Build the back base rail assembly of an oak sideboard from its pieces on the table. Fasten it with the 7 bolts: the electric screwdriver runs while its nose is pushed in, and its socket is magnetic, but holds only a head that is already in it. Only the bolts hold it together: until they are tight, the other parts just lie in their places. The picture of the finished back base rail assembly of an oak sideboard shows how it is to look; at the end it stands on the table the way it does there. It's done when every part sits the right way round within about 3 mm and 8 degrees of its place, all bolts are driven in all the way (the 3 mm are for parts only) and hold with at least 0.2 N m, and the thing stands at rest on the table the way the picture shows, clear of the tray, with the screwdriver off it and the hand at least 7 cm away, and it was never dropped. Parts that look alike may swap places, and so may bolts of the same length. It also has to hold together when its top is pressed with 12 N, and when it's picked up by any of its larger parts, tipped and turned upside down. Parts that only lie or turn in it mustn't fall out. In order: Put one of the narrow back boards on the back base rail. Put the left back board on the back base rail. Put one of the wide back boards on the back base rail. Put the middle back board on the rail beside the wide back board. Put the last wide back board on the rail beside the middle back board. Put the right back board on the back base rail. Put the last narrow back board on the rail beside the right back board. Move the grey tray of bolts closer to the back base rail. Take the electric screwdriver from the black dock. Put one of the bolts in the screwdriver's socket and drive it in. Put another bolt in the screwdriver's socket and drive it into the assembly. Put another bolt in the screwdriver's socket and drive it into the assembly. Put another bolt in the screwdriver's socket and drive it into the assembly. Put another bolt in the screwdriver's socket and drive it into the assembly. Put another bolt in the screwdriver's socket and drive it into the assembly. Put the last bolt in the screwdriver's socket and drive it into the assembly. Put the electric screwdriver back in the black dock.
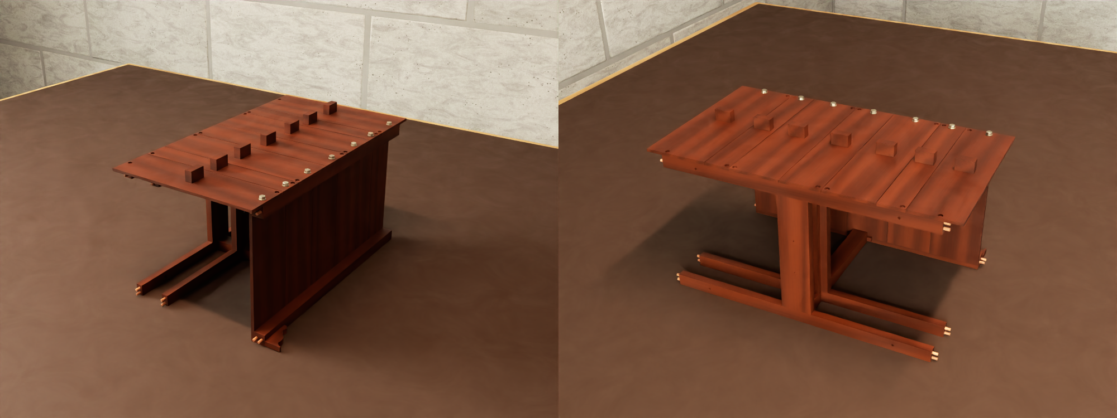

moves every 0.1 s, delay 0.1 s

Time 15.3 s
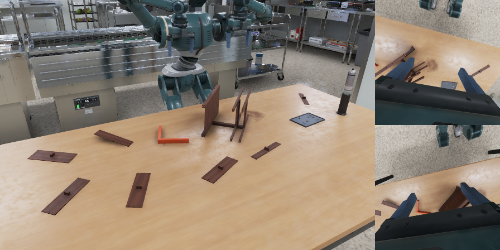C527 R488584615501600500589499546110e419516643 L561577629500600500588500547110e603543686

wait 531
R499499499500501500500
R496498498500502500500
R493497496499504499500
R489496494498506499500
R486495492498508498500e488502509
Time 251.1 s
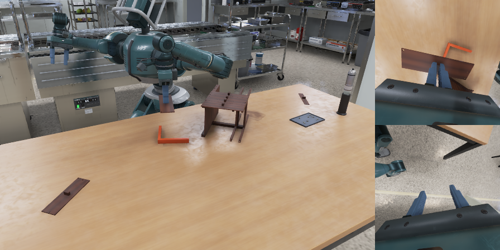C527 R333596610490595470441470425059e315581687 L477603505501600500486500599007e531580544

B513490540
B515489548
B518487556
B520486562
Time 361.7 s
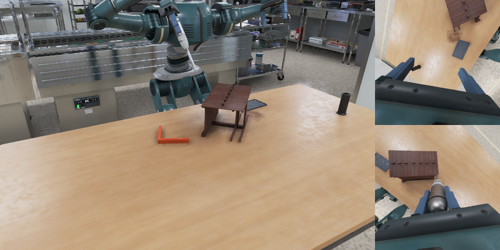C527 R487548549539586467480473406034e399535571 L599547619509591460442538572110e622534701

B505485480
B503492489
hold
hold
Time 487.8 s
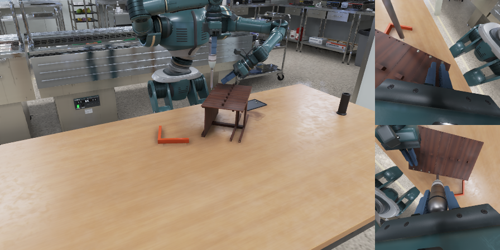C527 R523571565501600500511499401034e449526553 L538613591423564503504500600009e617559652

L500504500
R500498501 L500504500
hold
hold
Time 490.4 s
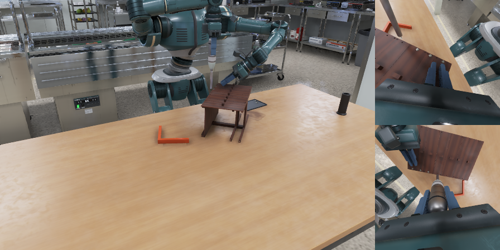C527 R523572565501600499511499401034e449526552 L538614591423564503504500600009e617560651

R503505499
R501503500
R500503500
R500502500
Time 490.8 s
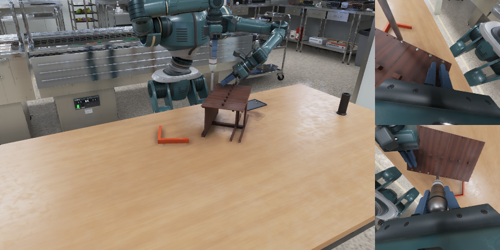C527 R524574564501600499511499401034e450527552 L538614591423564503504500600009e617560651

hold
hold
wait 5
R500502500
R500504500
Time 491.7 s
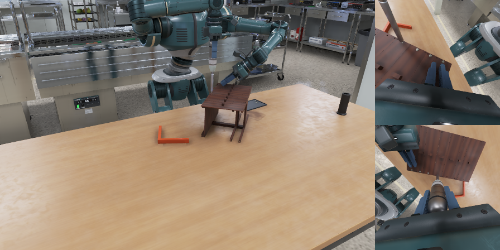C527 R524575565501600499511499401034e450528552 L538614591423564503504500600009e617560651

R500506499
R501506500
R501506500
hold
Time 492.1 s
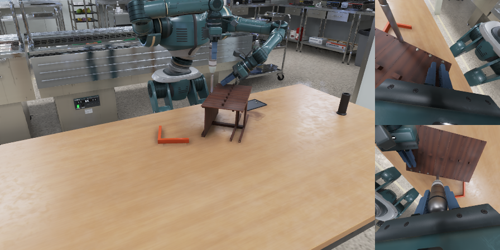C527 R524576565501600499511499401034e450528552 L538614591423564503504500600009e617560651

R500504499
hold
R500505499
hold
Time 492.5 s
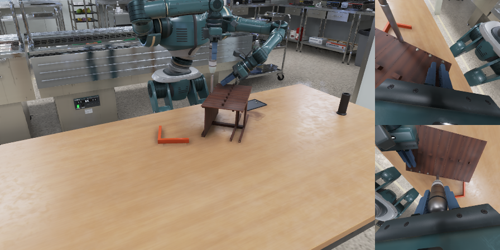C527 R524576565501600499511499401034e450528552 L538614591423564503504500600009e617560651

hold
hold
R501505500
hold
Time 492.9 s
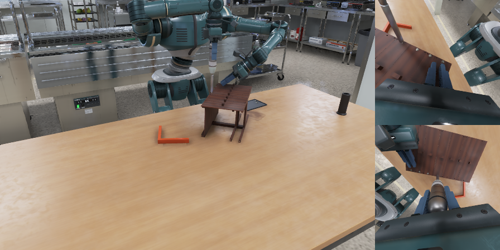C527 R524577565501600499511499401034e450529552 L538614591423564503504500600009e617560651

hold
hold
R500505499
hold
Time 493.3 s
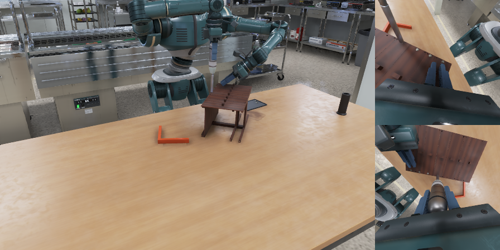C527 R524577565501600499511499401034e450529552 L538614591423564503504500600009e617560651

hold
hold
hold
R500505500
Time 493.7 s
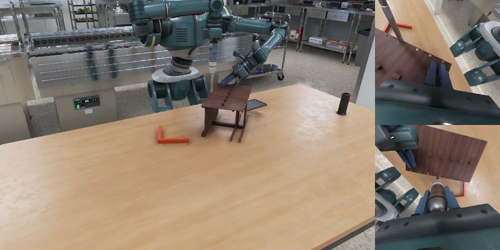C527 R524577565501600499511499401034e450529552 L538614591423564503504500600009e617560651

hold
hold
R501505499
hold
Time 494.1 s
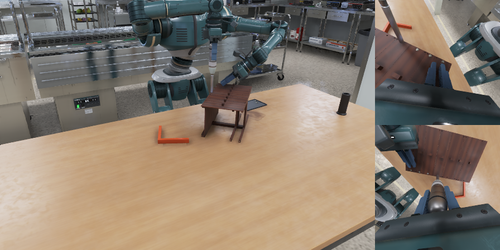C527 R524577565501600499511499401034e450529552 L538614591423564503504500600009e617560651

hold
R500505500
hold
R500506499
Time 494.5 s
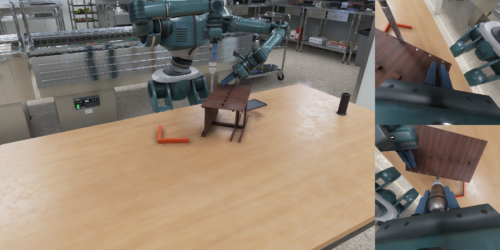C527 R524577565501600499511499401034e450529552 L538614591423564503504500600009e617560651

hold
R500505499
L501504500
hold
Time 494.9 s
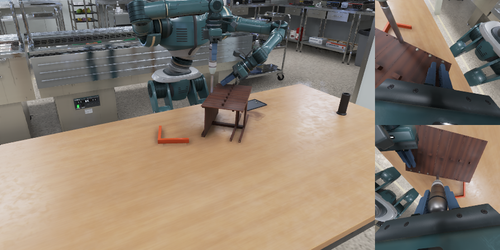C527 R524577565501600499511499401034e450529551 L538614591423564503504500600009e617560651

R501505500
hold
hold
R500505499
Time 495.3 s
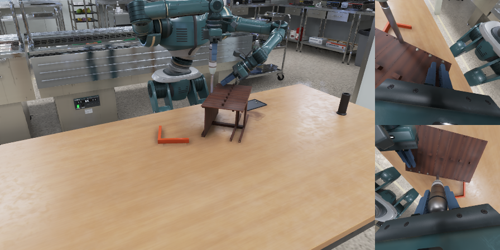C527 R524577565501600499511499401034e450529552 L538614591423564503504500600009e617560651

hold
R500506499
hold
hold
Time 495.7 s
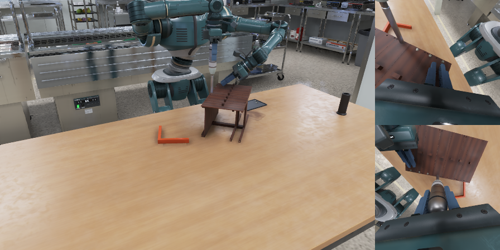C527 R524578565501600499511499401034e450529551 L538614591423564503504500600009e617560651

hold
hold
hold
hold
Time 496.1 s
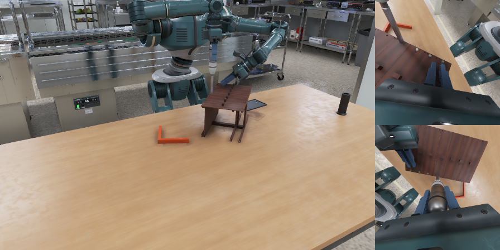C527 R524578565501600499512499401034e450529551 L538614591423564503504500600009e617560651

hold
hold
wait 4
Re511555488
hold
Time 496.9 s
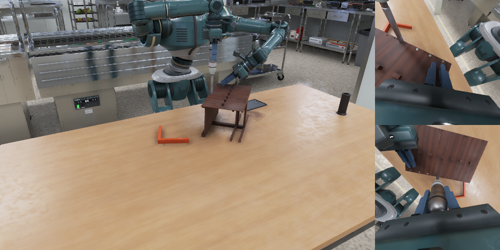C527 R524578565501600499511499401034e450529551 L538614591423564503504500600009e617560651

R500506498
R500502499
R500498500e499494501
R500494500e498489502
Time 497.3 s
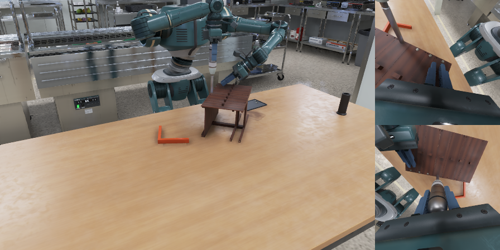C527 R524577565501600499511499401034e453542549 L538614591423564503504500600009e617560651

R500492500e497487502
R498487500
R496487501e495486502
R496492500
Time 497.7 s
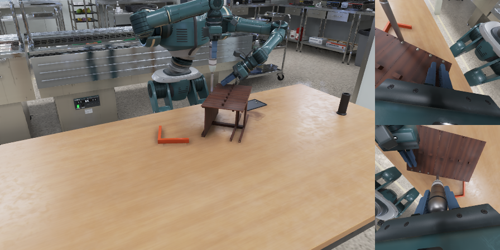C527 R524574565501600499511499401034e452537549 L538614591423564503504500600009e617560651

R498496500
hold
R500499500
hold
hold
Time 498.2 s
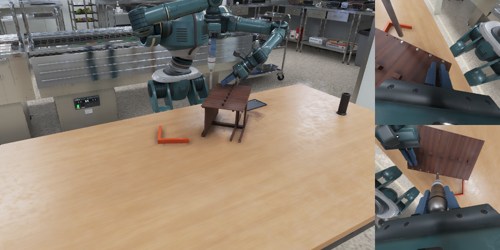C527 R523572565501600499511499401034e451535550 L538614591423564503504500600009e617560651

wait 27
R503494502e502491503 L500502501
R507486507e506481507 L500500501
R515478516e515476510 L500494501
R524472525 L500486501
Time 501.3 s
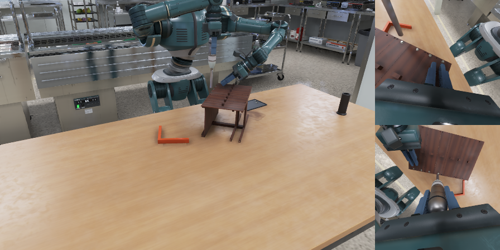C527 R524570566501600500511499401034e452532551 L538614591423564504504499600009e617560652

R528471530 L502482502500499499500
R529473531e533477518 L506483506501499498500
R525477527e525474520 L515486514502498494500
R518483519 L526491525505496489500
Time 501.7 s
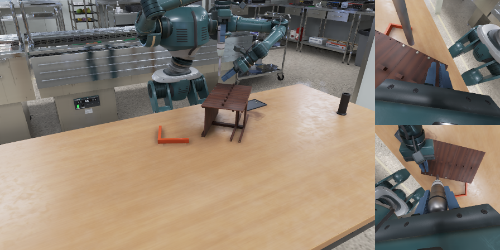C527 R535558577501600500511499401034e464522557 L539608592424565503503499600009e618556654

R510490511 L534496532506494485500
L539498535506494483500
L541503537507493481500e504485540
Re498497501 L541508538507492480500
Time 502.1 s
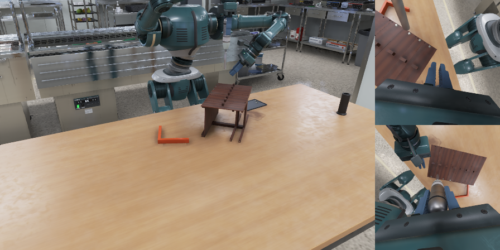C527 R540554583501600499511499401034e470517562 L552605604438578503495492600009e621549668

R500499500 L539517535507491479500
L535528531506490477500
L530539525505490477500
L524546519504490477500
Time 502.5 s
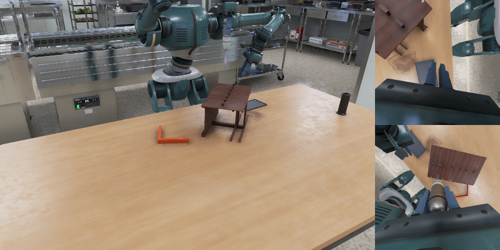C527 R540554583501600499511499401034e469516562 L568612619464593505478487597009e621547682

L517550513503490479500
L512552508502491480500
L508550505501492482500
L506546502500492484500
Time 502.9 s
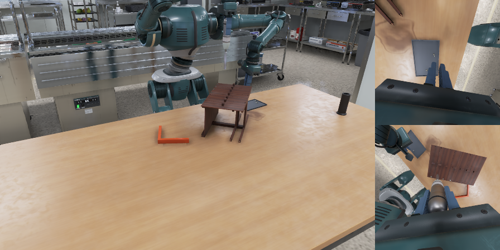C527 R540554583501600499511499401034e469516562 L575633625493600506461491592009e622551678

L504537500500494488500e497521474
L502527500500496492500
L501516500499497495500
hold
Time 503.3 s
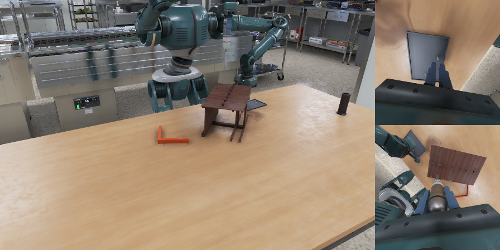C527 R540554583501600499511499401034e469516562 L577649626510599507452498588009e621559667

hold
hold
hold
hold
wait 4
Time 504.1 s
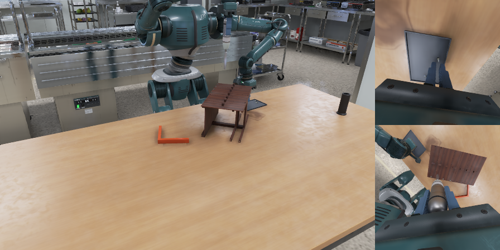C527 R540554583501600499511499401034e469516562 L577651626512599506451500587009e620560666

L500501500
L500505499500501500500
L499508499500502500500
L499508500
L500507500500501500500
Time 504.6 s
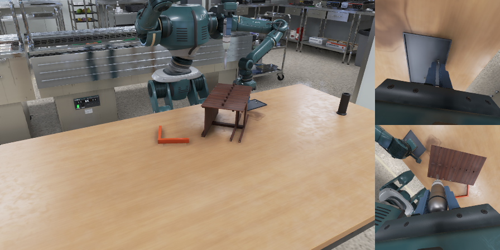C527 R540554583501600499511499401034e469516562 L577653625512599506452500588009e620561665

hold
hold
L500500500500500500491
hold
hold
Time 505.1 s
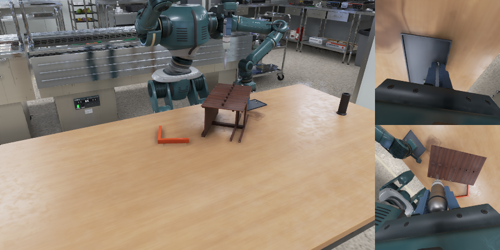C527 R540554583501600499511499401034e469516562 L577654625512599506453500588009e620562664

hold
hold
L500497500
L500492500
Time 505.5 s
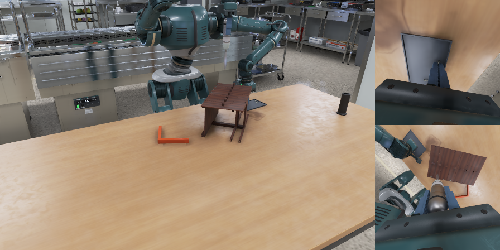C527 R540554583501600499511499401034e469516562 L577654625512599506453500588002e620562664

L500488500
L500488500
L500492500
hold
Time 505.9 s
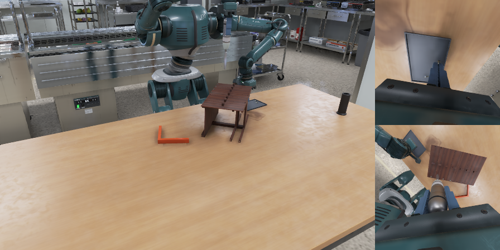C527 R540554583501600499511499401034e469516562 L577650625512599506453500588002e620560666

L500499500
hold
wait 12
L500497500500500501500
L498488500500502505500
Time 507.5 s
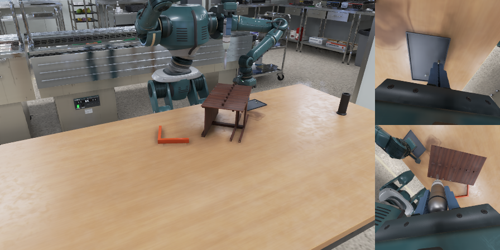C527 R540554583501600499511499401034e469516562 L577649625512599506453500588002e621559666

L497476500500504510500
L495464500500505515500
L494456498500506519500
L491450495499508523500
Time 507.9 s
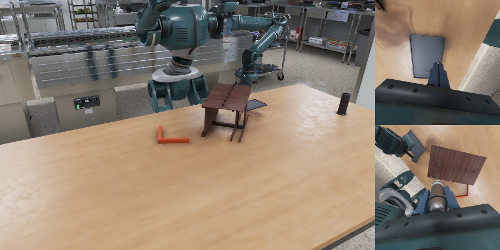C527 R540554583501600499511499401034e469516562 L576640625499600506457494590002e622555675

L489450491499509526500
L485451486498510528500
L481454478496510530500e500494498
L476460470494510531500
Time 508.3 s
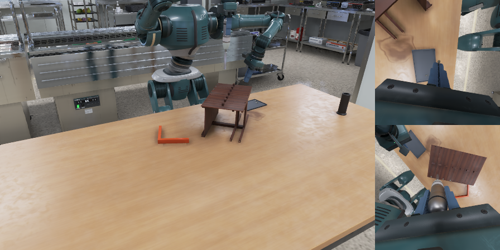C527 R540554583501600499511499401034e469516562 L572619622465594506473484595002e621551685

L473470463493509531500
L471482458493507529500
L470491455493506527500
L469496455493505525500e494518454
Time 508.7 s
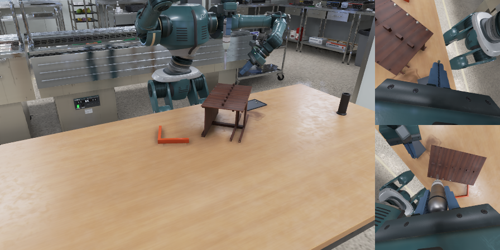C527 R540554583501600499511499401034e469516562 L561605607430571505493486599002e622552675

L468497457493504523500
L468497461493502520500
L471497469494502516500
L476497481496501510500
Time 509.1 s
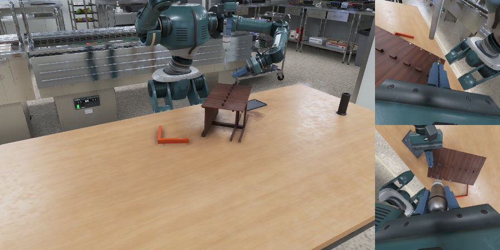C527 R540554583501600499511499401034e469516562 L548603589410544504502495600002e618561657

L483497492
L491498498500500501500
hold
hold
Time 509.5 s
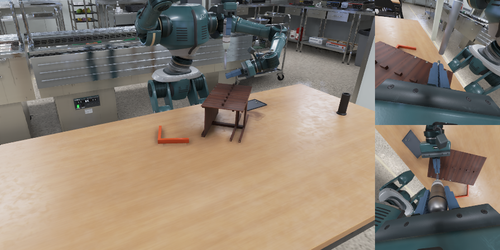C527 R540554583501600499511499401034e469516562 L541602584407536504504499600002e616565651

hold
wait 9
R502504500
R504509500
R503511500
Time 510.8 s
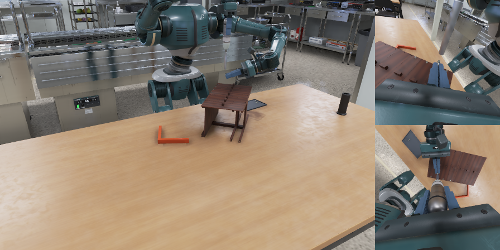C527 R540555583501600499511499401034e469516562 L541602584407536504504499600002e616565651

R501507500
R500504500
hold
R501500500
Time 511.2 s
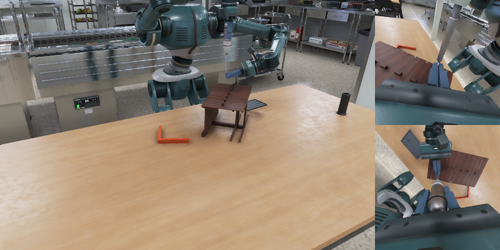C527 R541558583501600499511499401034e470518561 L541602584407536504504499600002e616565651

hold
R500499501
hold
R499499500
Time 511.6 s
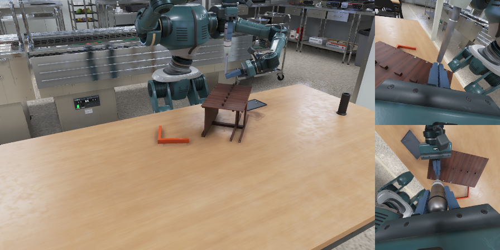C527 R541559583501600499511499401034e470518561 L541602584407536504504499600002e616565651

R499499499
R500500499
R501501500
hold
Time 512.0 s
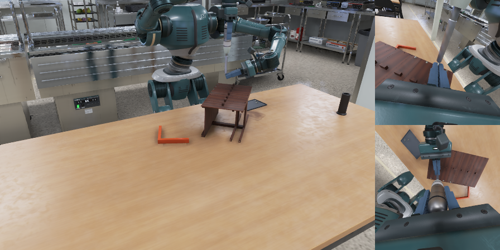C527 R541559583501600500511500401034e470518561 L541602584407536504504499600002e616565651

R500500500
hold
hold
hold
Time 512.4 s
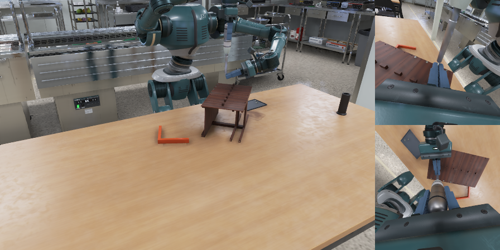C527 R541559583501600500511500401034e470518561 L541602584407536504504499600002e616565651

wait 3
L500499500500500501500
hold
R500500500500495500500
R500499500500489500500
R500498500500495500500
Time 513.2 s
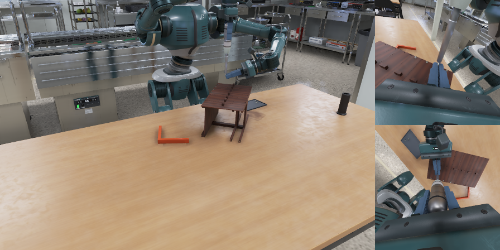C527 R541559583501600500514500401034e470518561 L541602584407535504504499600002e616565651

R500498500500507500500
R500499501499515499500
R500499500499516499500
R500499500500506500500
